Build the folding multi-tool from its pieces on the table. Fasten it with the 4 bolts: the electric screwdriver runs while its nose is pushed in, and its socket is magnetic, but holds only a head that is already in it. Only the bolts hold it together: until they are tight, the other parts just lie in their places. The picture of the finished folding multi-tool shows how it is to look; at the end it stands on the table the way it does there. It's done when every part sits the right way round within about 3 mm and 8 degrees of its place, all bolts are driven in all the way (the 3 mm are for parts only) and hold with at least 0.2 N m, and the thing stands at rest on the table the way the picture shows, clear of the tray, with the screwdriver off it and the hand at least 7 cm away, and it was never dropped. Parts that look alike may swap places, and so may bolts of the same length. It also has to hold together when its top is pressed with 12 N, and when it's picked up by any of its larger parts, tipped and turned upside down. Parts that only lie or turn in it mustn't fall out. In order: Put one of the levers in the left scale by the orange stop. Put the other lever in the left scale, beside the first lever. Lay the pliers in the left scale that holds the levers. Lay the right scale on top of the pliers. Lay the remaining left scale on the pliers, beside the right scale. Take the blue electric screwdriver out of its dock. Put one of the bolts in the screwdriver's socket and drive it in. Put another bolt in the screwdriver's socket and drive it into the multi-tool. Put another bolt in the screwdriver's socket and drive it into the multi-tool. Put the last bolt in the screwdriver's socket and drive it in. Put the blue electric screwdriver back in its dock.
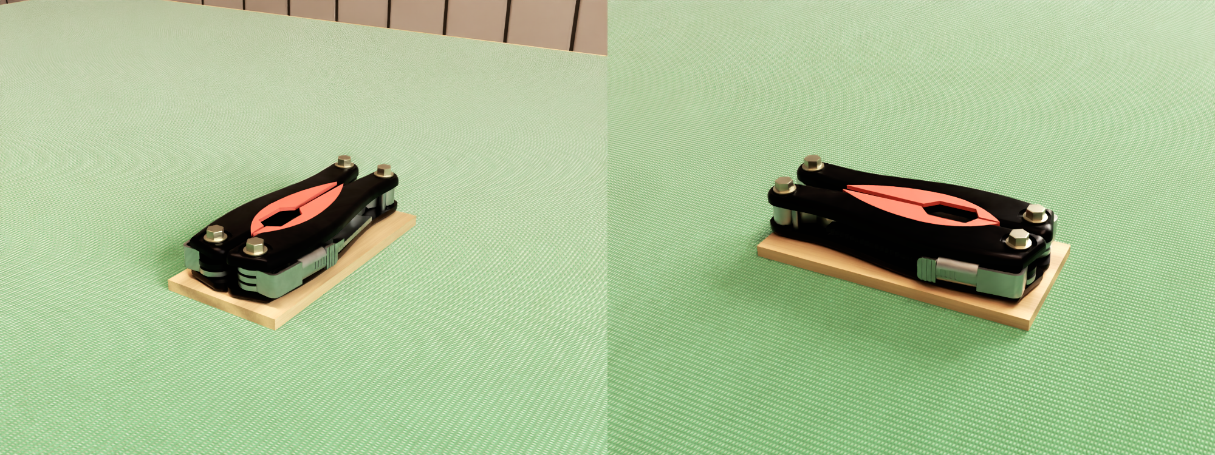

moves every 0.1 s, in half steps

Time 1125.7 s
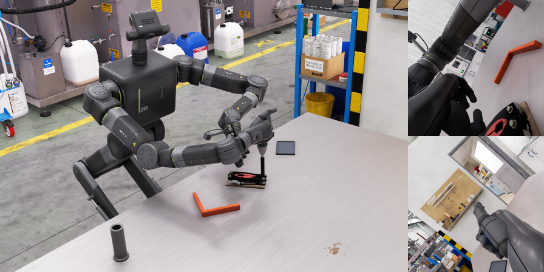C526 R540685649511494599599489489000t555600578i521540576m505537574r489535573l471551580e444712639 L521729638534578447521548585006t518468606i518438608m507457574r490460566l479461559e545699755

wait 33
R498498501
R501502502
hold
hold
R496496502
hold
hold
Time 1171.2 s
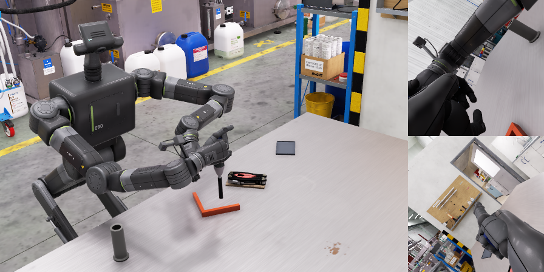C526 R499680606511492599599489488000t555600578i521539575m505537574r489535573l471551580e407711601 L480718594534578447521548585006t518468606i518438608m507457574r490460566l479461559e507691714

B500426499
B500428499
B500431499
B500434500
B500440500
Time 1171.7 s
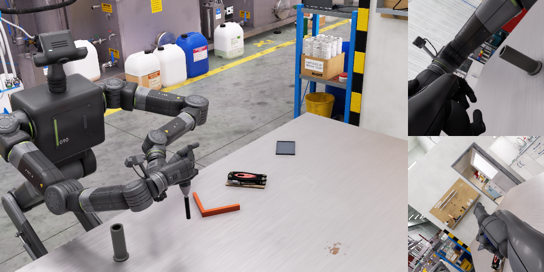C526 R473680580511492599599489488000t555600578i521539575m505537574r489535573l471551580e381711575 L454718568534578447522548585006t518468606i518438608m507457574r490460566l479461559e482691687

B500446499
B500451499
B500459500
B500467500
B500477499
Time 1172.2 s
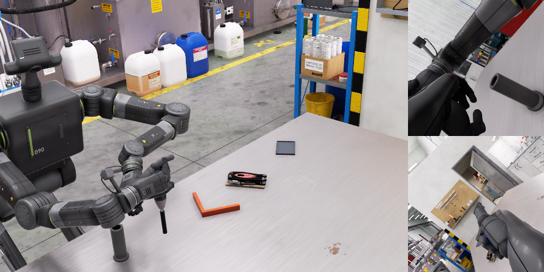C526 R457680564511492599599489488000t555600578i521539575m505537574r489535573l471551580e364711558 L438718552534578447522548585006t518468606i518438608m507457574r490460566l479461559e465691670

B500486499
hold
hold
hold
hold
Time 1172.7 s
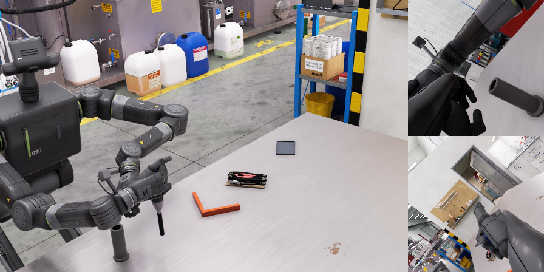C526 R456680563512492599599489488000t555600578i521539575m505537574r489535573l471551580e362711555 L437718551534578447522548585006t518468606i518438608m507457574r490460566l479461559e463691667

hold
hold
hold
hold
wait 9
L503496507501496502500
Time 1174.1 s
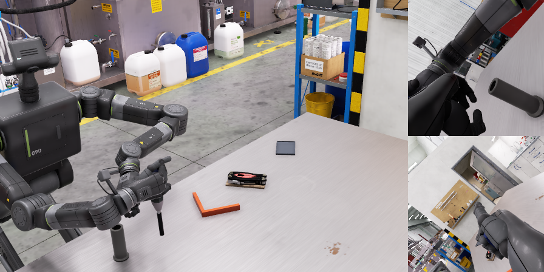C526 R456680563512492599599489488000t555600578i521539575m505537574r489535573l471551580e362711555 L437718550534578447522548585006t518468606i518438608m507457574r490460566l479461559e463691667

L511494514503492505500
L524492531507486510500
L537490544509480514500
L549484561510474517500
L558482570511472519500e510472557
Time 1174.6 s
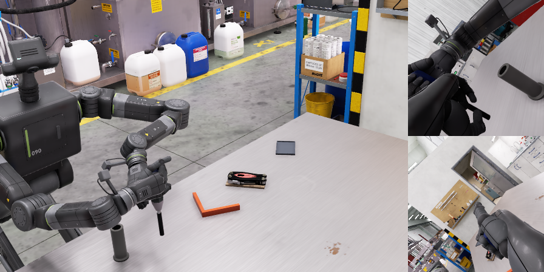C526 R456680563512492599599489488000t555600578i521539575m505537574r489535573l471551580e362711555 L446716561532585458502544590006t518468606i518438608m507457574r490460566l479461559e464689674

R491490500 L563484572512470521500
R481484498e487500486 L563486567514470520500
R462472496 L561486566515468522500
R444462494496498502500e461512470 L559486567514468520500
R425452492 L560490569514468520500
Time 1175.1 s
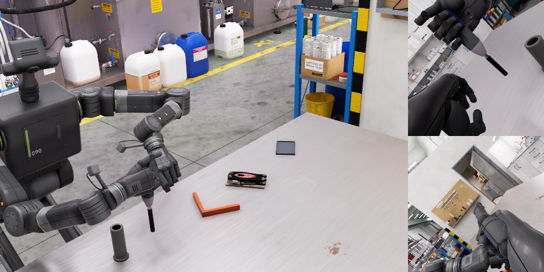C526 R448675562511493599599490488000t555600578i521539575m505537574r489535573l471551580e357713552 L462714580525594476470531590006t518468606i518438608m507457574r490460566l479461559e465682689

R413446489496498500500 L562490565512468521500
R405446488496498500500e435504453 L562494565513468523500e495480540
R410450488496496500500 L560500564515470522500
R424464490e448496465 L562502568514470520500
R444478494 L561502571514470520500
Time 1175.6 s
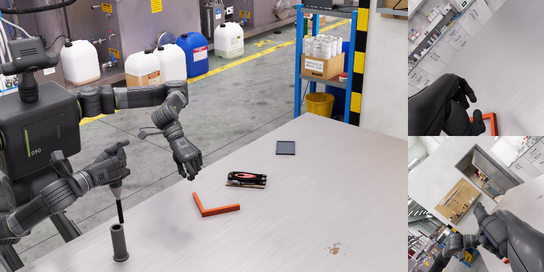C526 R427665559510495599599490490000t555600578i521539575m505537574r489535573l471551580e342716542 L478714597510599492443513581006t518468606i518438608m507457574r490460566l479461559e464678699

R465490497 L558500565511472519500
R482496500 L547498551510476515500
L536498538508482512500
R496498500 L523498525505488506500
L511498513504494503500
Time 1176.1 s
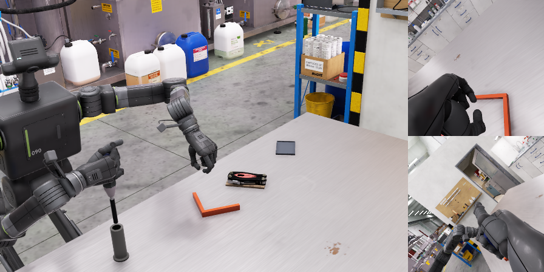C526 R424664559509495599599490490000t555600578i521539575m505537574r489535573l471551580e339717541 L488714608500600499429501571006t518468606i518438608m507457574r490460566l479461559e462677705

hold
hold
hold
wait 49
R496498502
R498502501496500502500
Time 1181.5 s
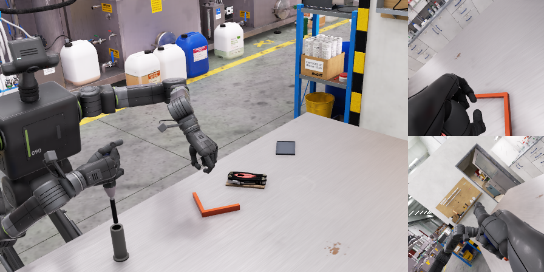C526 R424665559509495599599490490000t555600578i521539575m505537574r489535573l471551580e339717541 L488714608500600500429500570006t518468606i518438608m507457574r490460566l479461559e462677704

R498508501
R498514501
R496522502
R496530502
R496538500
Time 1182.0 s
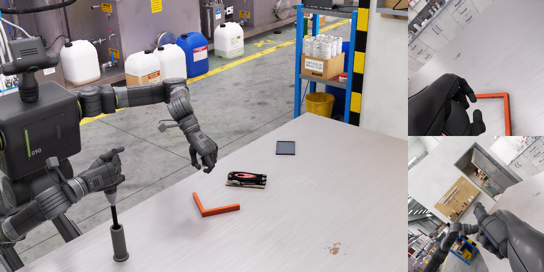C526 R425671559509496599599490490000t555600578i521539575m505537574r489535573l471551580e338719542 L488714608500600500429500570006t518468606i518438608m507457574r490460566l479461559e462677704

R497546499
R497550499
R500554500
R500552500
R497546499
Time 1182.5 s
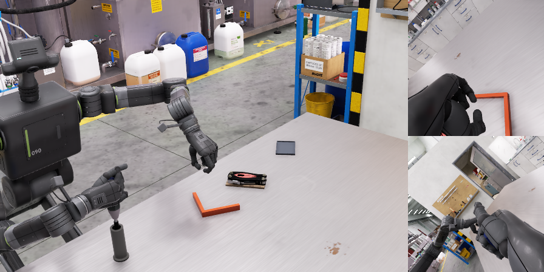C526 R425684559509495599599490490000t555600578i521539575m505537574r489535573l471551580e335726545 L488714608500600500429500570006t518468606i518438608m507457574r490460566l479461559e462677704

R496534500
R494522501
R496510502
hold
hold
hold
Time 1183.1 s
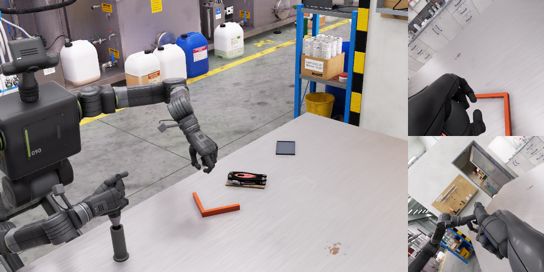C526 R425689559509496599599490490000t555600578i521539575m505537574r489535573l471551580e334728547 L488714608500600500429500570006t518468606i518438608m507457574r490460566l479461559e462677704

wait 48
R496500500
R496502500
R497506499
R497508499497500499500
R496512502
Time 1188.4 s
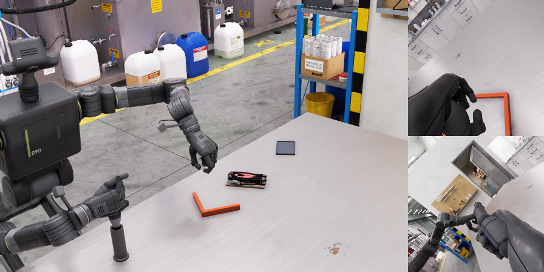C526 R425691559509496599599490490000t555600578i521539575m505537574r489535573l471551580e334729547 L488714608500600500429500570006t518468606i518438608m507457574r490460566l479461559e462677704

R496512502
R496510502
R498506501
hold
hold
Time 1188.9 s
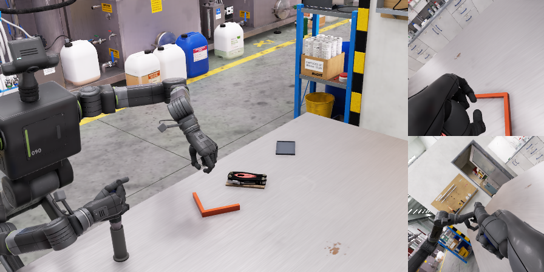C526 R425694559509496599599490490000t555600578i521539575m505537574r489535573l471551580e333730548 L488714608500600500429500570006t518468606i518438608m507457574r490460566l479461559e462677704

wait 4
R496498500500500500500i500501502m500500498
Rt500502499i500512527m500501512r500501503
Rt499503498i502556544m499533547r500515532l500504509
Rt499503498i504589528m499591545r497563548l497526521
R498496501t501502498i505587499m499610516r495595529l491559513
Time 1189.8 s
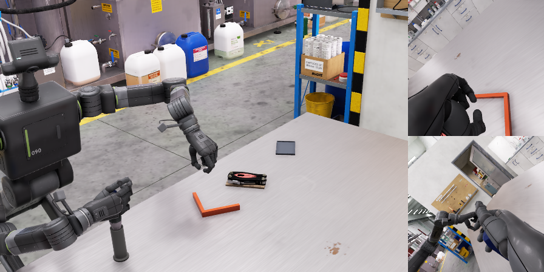C526 R425694559509495599599490490000t554602576i524606619m504591628r489567618l469564597e333730548 L488714608500600500429500570006t518468606i518438608m507457574r490460566l479461559e462677704

Rt500502499m500581488r493594494l490565496
Rt501501499r495555477
Ri501509492m500510491l498514491
Ri500506494m500508492r499506493l499505495
Rr500502497
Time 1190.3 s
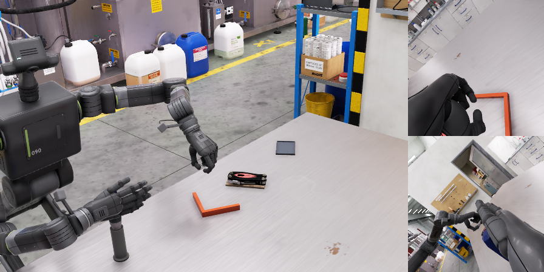C526 R425694559509496599599490490028t555604575i527642598m504651604r482644599l460621588e333730548 L488715608500600500429500570006t518468606i518438608m507457574r490460566l479461559e462677704

Ri500502498
R498498496
R502496490
R505496478
R509500467
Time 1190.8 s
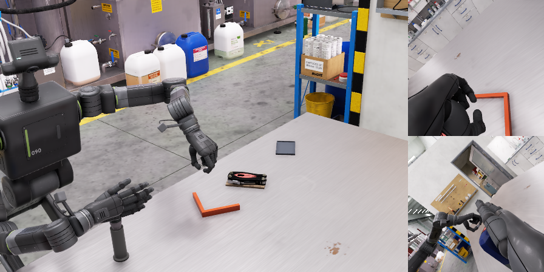C526 R426694556509496599599490490030t555604575i527644597m504653602r482645597l460622586e334728547 L488714608500600500429500570006t518468606i518438608m507457574r490460566l479461559e462677704

R511502459
R517500452
R517498452
R515498457
R510496471
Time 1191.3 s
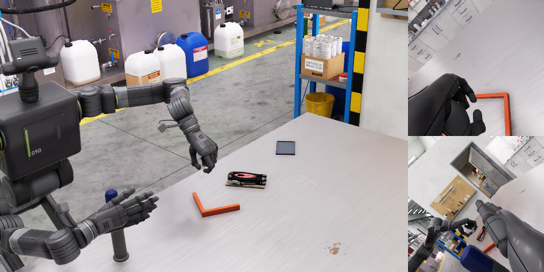C526 R430694545509496599599490490030t555604575i527644597m504653602r482645597l460622586e341720544 L488715608500600500429500570006t518468606i518438608m507457574r490460566l479461559e462677704

R507496481
R502496490
hold
hold
hold
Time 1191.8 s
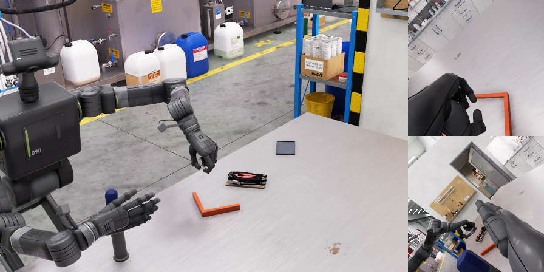C526 R431694543509496599599490490030t555604575i527644597m504653602r482645597l460622586e343718544 L488714608500600500429500570006t518468606i518438608m507457574r490460566l479461559e462677704

hold
hold
hold
hold
hold
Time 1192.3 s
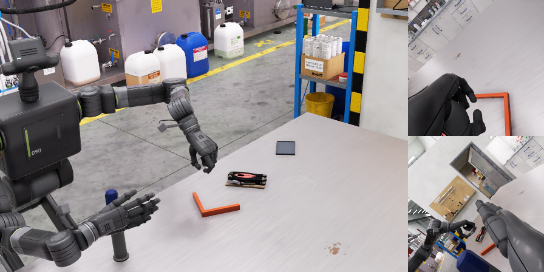C526 R431694543509496599599490490030t555604575i527644597m504653602r482645597l460622586e343718544 L488714608500600500429500570006t518468606i518438608m507457574r490460566l479461559e462677704

done
